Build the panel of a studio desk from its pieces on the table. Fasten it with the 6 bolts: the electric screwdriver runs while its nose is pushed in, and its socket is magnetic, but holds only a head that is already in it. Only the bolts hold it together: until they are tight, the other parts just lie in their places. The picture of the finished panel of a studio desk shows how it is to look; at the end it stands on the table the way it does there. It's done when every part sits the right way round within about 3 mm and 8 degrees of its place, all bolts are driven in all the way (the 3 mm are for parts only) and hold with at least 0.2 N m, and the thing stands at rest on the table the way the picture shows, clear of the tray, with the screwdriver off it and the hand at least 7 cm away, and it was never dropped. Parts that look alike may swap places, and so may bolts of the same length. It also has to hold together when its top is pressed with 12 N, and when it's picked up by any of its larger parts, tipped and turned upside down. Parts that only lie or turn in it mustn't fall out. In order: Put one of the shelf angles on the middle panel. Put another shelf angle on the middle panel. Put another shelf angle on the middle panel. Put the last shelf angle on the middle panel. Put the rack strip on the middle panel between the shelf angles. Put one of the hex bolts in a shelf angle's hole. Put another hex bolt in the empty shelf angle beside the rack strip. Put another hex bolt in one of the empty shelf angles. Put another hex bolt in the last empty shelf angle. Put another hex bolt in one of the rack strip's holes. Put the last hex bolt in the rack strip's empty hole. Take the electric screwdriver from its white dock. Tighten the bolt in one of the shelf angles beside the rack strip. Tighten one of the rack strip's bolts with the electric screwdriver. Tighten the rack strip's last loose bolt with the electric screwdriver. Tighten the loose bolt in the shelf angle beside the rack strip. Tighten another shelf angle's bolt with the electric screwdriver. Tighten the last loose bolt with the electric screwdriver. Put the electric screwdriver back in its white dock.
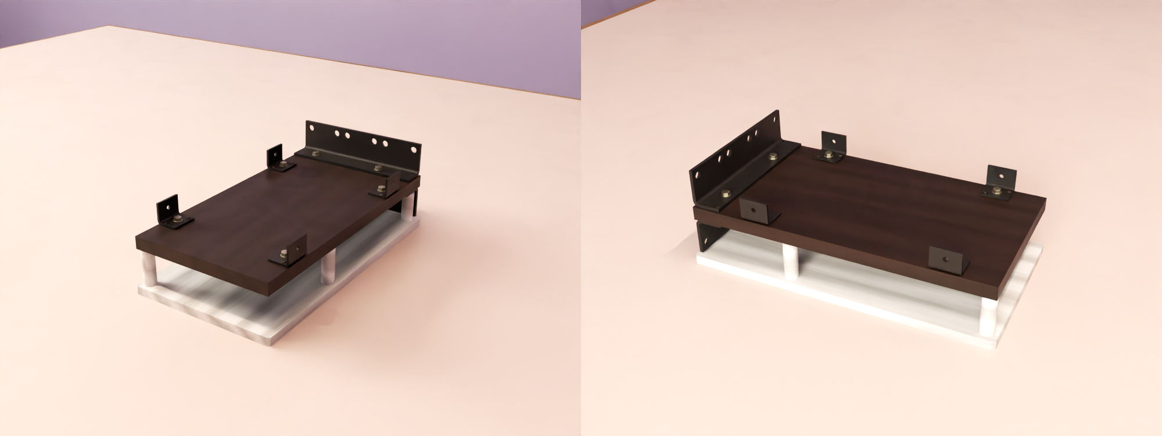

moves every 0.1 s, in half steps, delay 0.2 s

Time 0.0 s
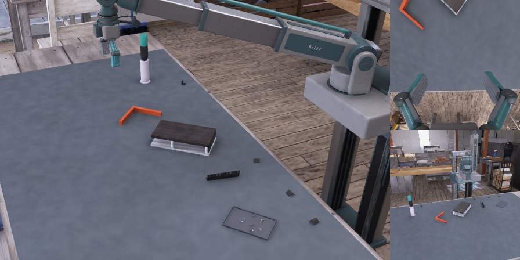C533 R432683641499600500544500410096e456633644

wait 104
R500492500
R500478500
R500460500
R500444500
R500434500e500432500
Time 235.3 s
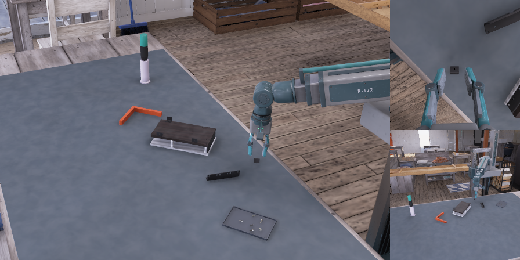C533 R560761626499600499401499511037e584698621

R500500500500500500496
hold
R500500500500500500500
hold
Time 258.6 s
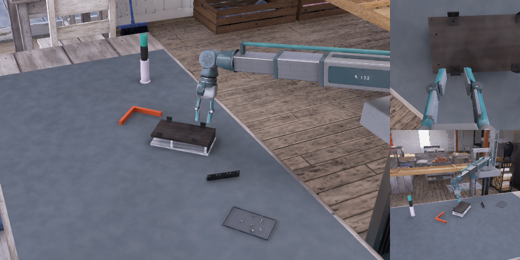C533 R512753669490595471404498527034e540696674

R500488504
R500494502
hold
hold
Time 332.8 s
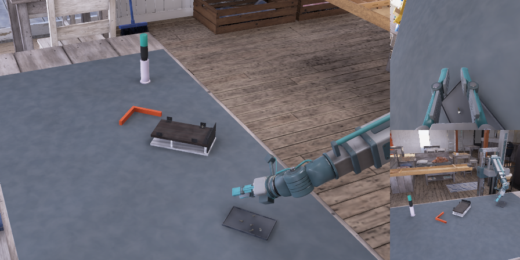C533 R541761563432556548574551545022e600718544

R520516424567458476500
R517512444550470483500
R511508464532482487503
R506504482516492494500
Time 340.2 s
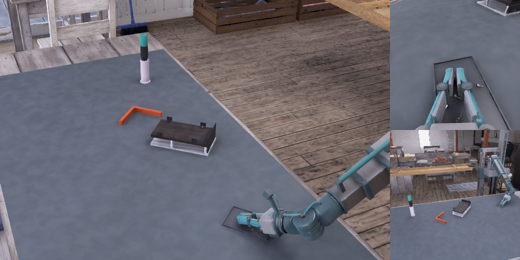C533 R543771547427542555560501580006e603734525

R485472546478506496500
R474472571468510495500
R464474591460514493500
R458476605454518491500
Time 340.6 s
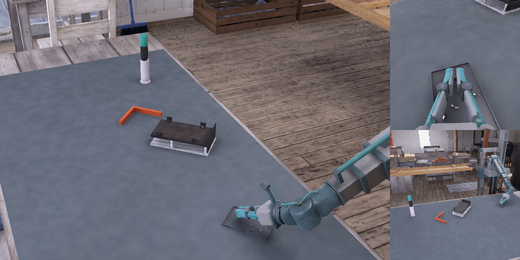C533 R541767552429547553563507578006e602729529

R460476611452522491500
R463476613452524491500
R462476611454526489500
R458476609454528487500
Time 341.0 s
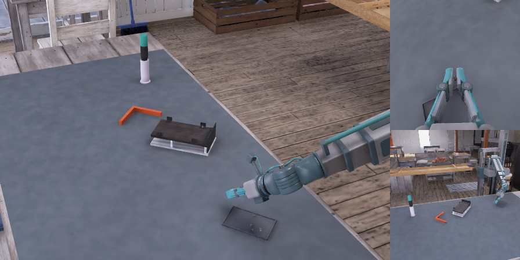C533 R534763570438564545572523566006e593718546

R456478609454528485500
R458478609456530485500
R458476609458532485500
R458474609460534483500
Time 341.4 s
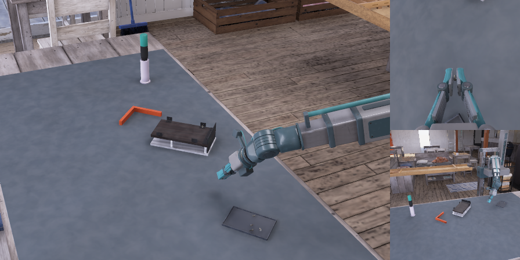C533 R527758589450580534583532545006e581707567

R454474609462534481500
R454476611464534479500
R457480613464536479500
R459482613465536477500
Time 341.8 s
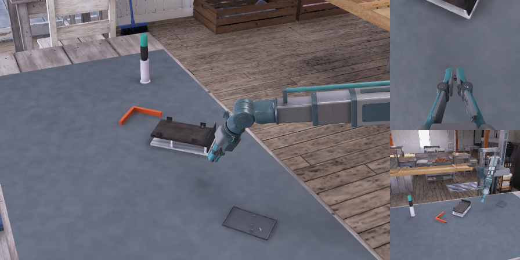C533 R520754608465591522593531520006e566699589

R461482613467536477500
R458480611469536475500
R460484607471536475500
R462490593475532477500
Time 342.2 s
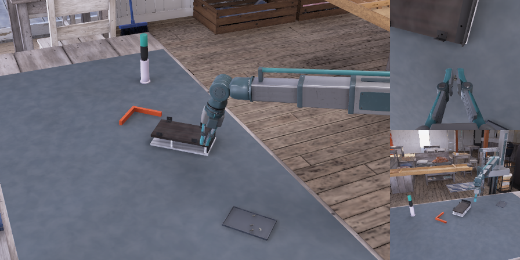C533 R512751628481598508598520494006e548693613

R472500575482526480500
R481508550488516486500
R491512528494508492500
R496512512498504496500
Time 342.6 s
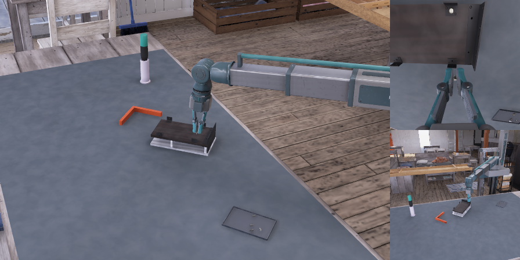C533 R506749643494600496597504475006e533690635

hold
hold
hold
hold
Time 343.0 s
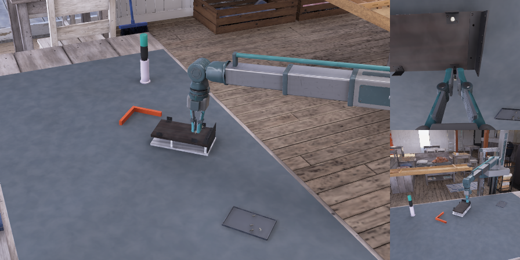C533 R506751646497600494596501472006e530692639

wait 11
R500502500
R500506502
R498512502
R500520504
R500526504
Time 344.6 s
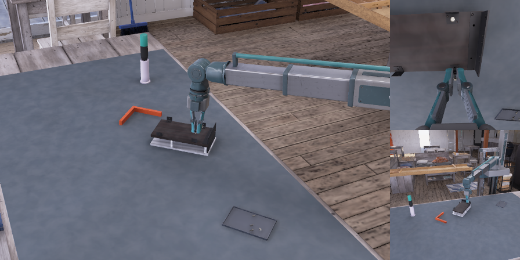C533 R506752646497600494596501472006e530692639

R502530504
R502528502
R502524502
R500516502
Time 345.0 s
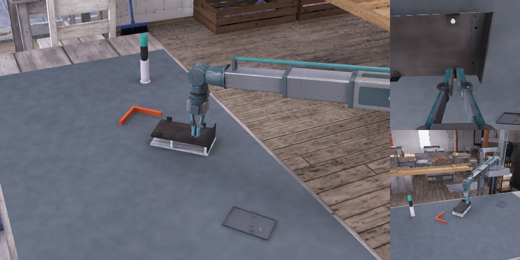C533 R506756647497600494596501472006e530696640

hold
hold
hold
hold
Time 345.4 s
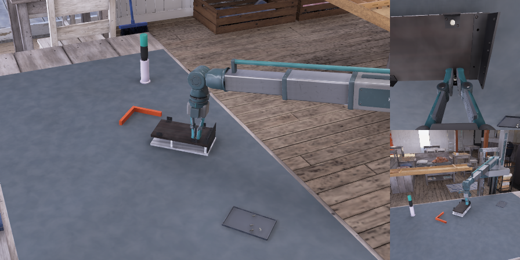C533 R506759647497600494596501472006e530699640

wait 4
R500502500
hold
hold
R500502500
hold
hold
hold
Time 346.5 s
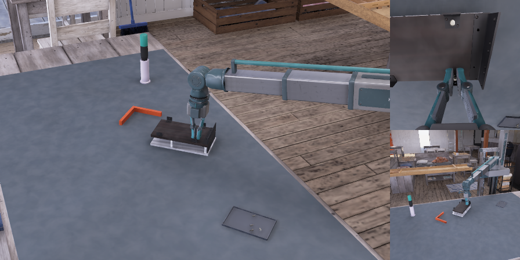C533 R506759647497600494596501472006e530699640

hold
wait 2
R500502500
hold
R500504500
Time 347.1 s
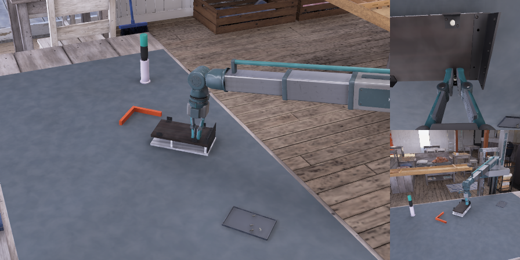C533 R506759647497600494596501472006e530699640

hold
hold
hold
hold
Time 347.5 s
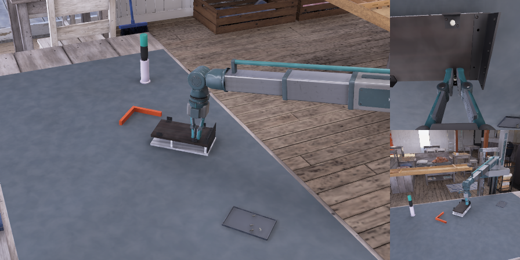C533 R506759647497600494596501472006e530699640

hold
R500502496
R498500494
R498500492
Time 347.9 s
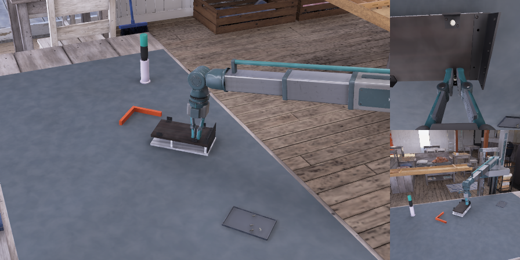C533 R506759647497600494596501472006e530699640

R498502492
hold
hold
R500500502
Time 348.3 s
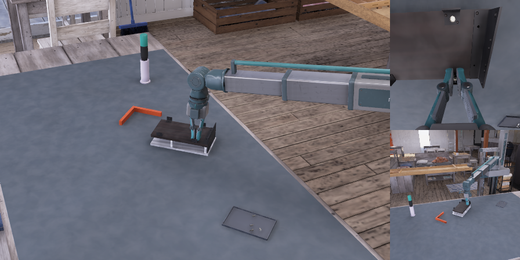C533 R505759646497600494596501472006e530699639

hold
R498502502
hold
R498500498
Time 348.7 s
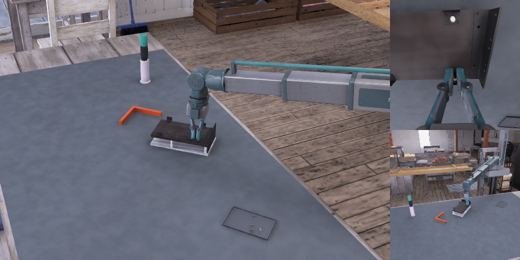C533 R505759646497600494596501472006e530699639

hold
R500500498
R500502500
hold
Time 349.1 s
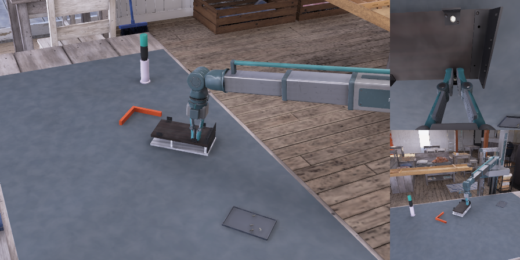C533 R505759646497600494596501472006e529699639

hold
hold
hold
hold
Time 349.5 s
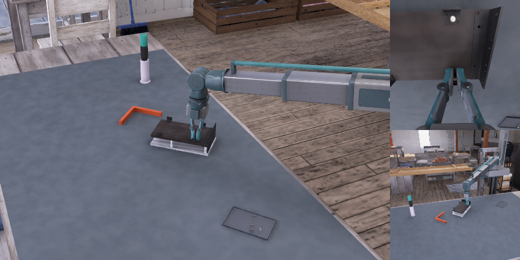C533 R505760646497600494596501472006e529699639

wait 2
R500502500
R498504500
R498506498
hold
R500504498
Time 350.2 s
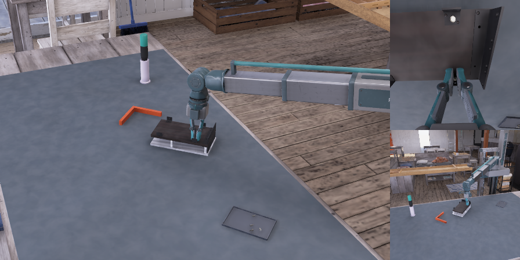C533 R505760646497600494596501472006e529700639

R502504498
hold
R500502498500500500508
hold
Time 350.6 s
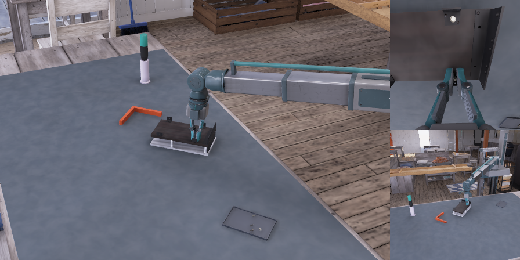C533 R505760646497600494596501472006e529700639

hold
hold
hold
hold
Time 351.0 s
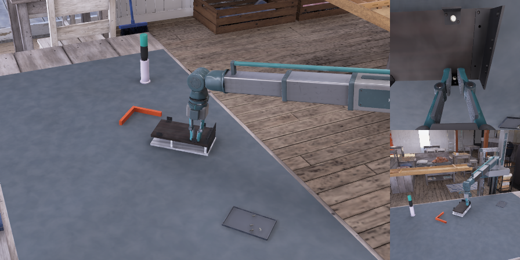C533 R505760646497600494596502472014e529700639

hold
hold
hold
hold
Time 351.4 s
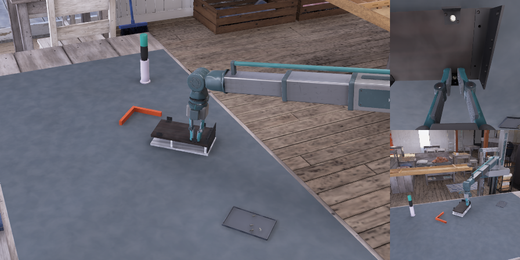C533 R505760646497600494596501472014e529700639

hold
hold
hold
hold
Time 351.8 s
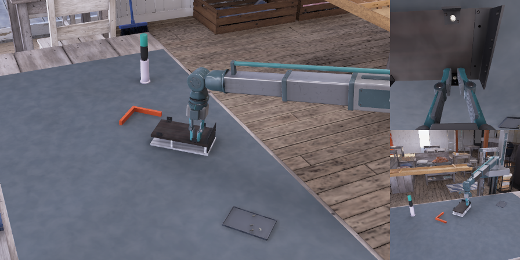C533 R505760646497600494596501472014e529700639

hold
hold
hold
hold
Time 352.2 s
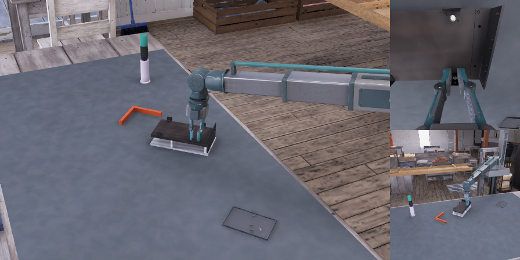C533 R505760646497600494596501472014e529700639

hold
hold
hold
hold
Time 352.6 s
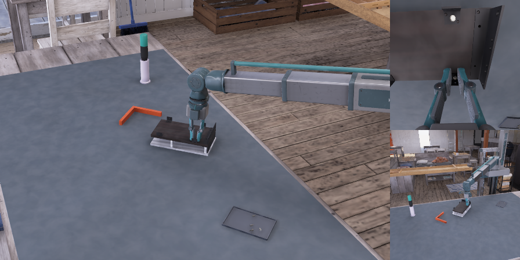C533 R505760646497600494596501472014e529700639

hold
hold
hold
hold
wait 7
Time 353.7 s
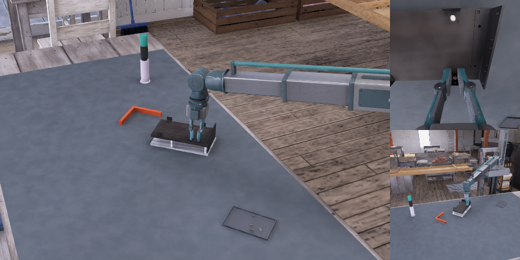C533 R505760646497600494596501472014e529700639

hold
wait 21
R500500500
R500496500500500500504
R502486498
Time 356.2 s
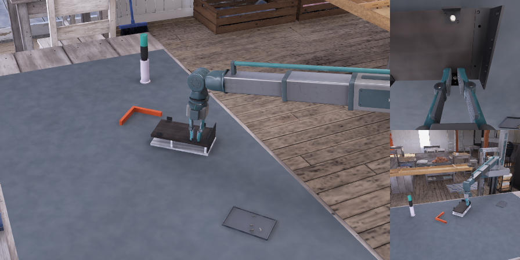C533 R505760646497600494596501472014e529700639

R504476492502500500500
R511472476508498500500
R519478454514496502500
R530488429520492502500
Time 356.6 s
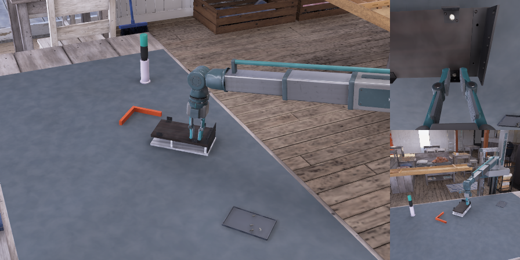C533 R506757645497600495596502472018e530698639

R540496409526492501500
R546502397530490501503
R550508391532490501500
R550510391532490501500
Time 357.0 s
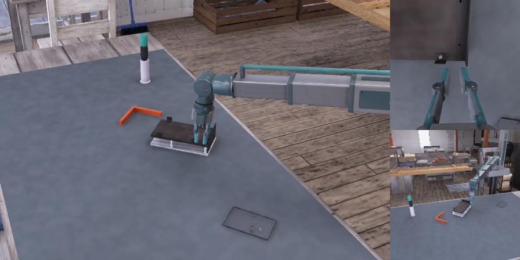C533 R511755632496600507597506477018e535695624

R550508389532490499500
R550508389532490499497
R549510387532490499500
R550512389532490499500
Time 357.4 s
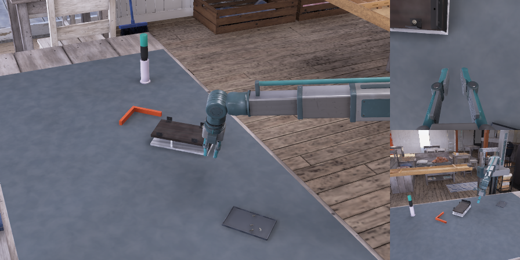C533 R519757613495596526598510484021e545698598

R549510387532490499500
R551510387532490497500
R551510387532492497500
R550512389532492495500
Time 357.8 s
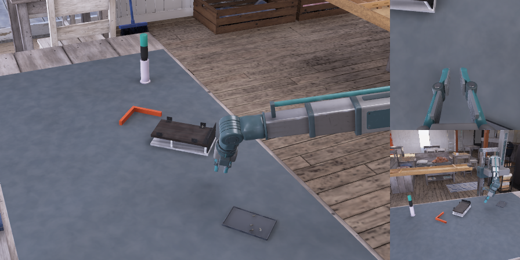C533 R528759594493590544599512492018e555702572

R550514391532492495500
R548512391532492495504
R548510391532492495500
R548510391532492495500
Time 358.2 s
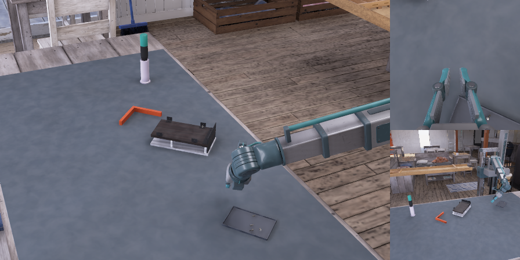C533 R537761574493580560599510499018e563708547

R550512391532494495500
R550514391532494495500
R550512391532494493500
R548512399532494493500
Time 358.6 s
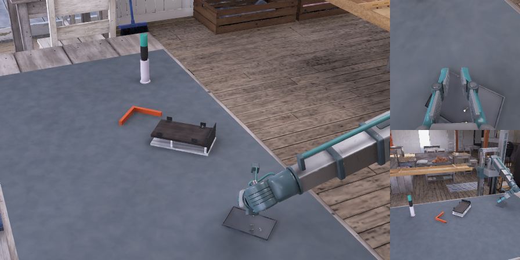C533 R545763555491567574600507505022e571716524

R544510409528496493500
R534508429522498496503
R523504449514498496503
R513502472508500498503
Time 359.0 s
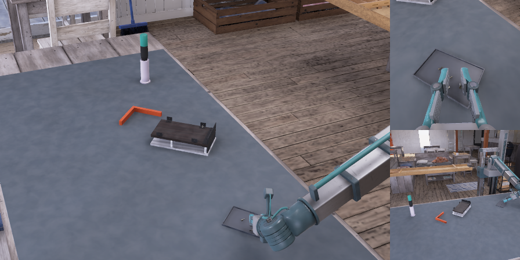C533 R554765538491552585600502509022e578725503

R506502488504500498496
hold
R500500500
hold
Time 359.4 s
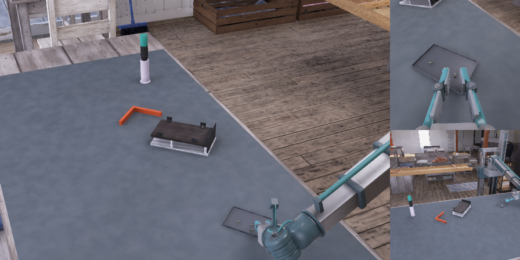C533 R556765533491548587600501510020e580728496

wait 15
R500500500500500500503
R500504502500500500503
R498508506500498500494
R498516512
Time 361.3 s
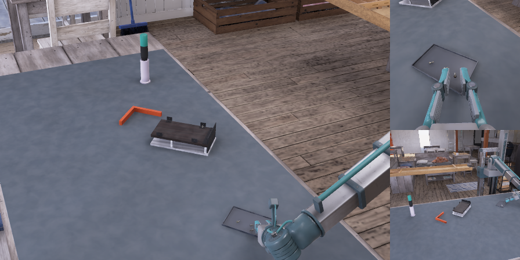C533 R556765533491548587600500510019e580728496

R496522518500498500489
R496526520500498500500
R498524516
R500518510
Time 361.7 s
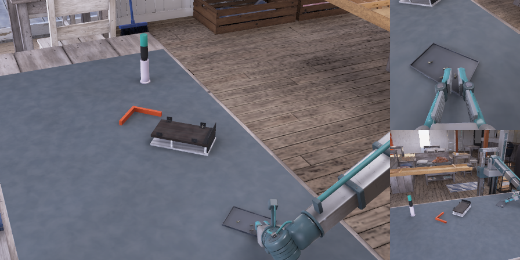C533 R556767535490548587599500511012e580730497

R500512504
hold
R500504500
hold
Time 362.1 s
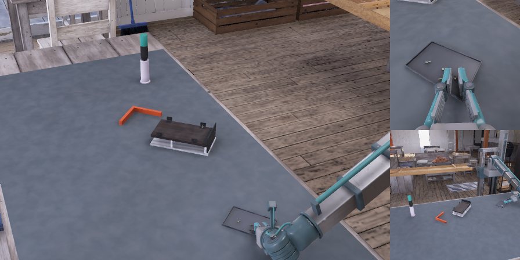C533 R555771537490548587599500511012e580733499

hold
hold
hold
R500504500498500500494
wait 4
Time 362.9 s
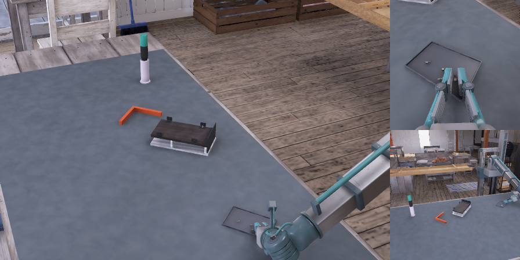C533 R556771537490548587599500511007e580733499

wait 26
R500502500
R500498500
R496490504498500500500
R490482512496500500500
R479476530492502502500
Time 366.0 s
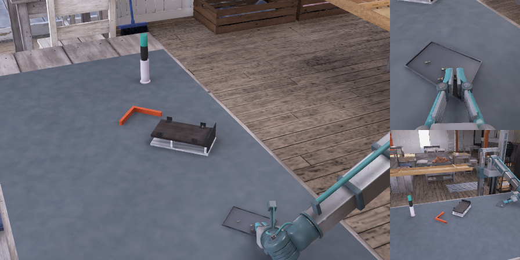C533 R555771537490548587599501511006e580733499

R467476549486502504500
R450478571478504504500
R440478587474504505500
R434480595472504505500
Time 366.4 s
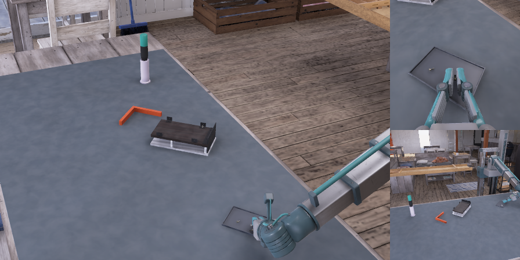C533 R552767541490552585599502511006e578728504

R434480595472504507500
R434482595470504507500
R432482596470504507500
R432484596470506505500
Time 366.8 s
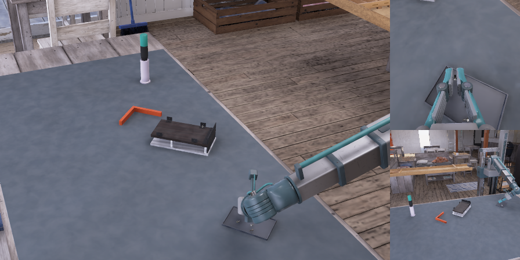C533 R542764557491565576600506507006e569719522

R430484596472506505500
R430488596472506505500
R430488596472506505500
R432488596470506505500
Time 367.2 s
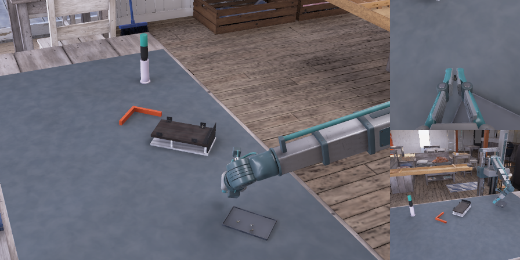C533 R530761573491577563599510502006e558711542

R432484596470506505500
R430484596470508503500
R428482596472508503500
R428484596472508503500
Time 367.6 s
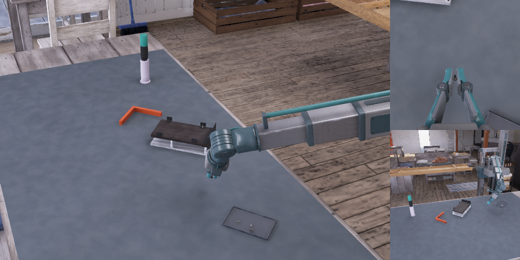C533 R518758590491587549599512496006e547704563

R430484598472508503500
R432486600472508503500
R432486600470508501500
R432484600470508501500
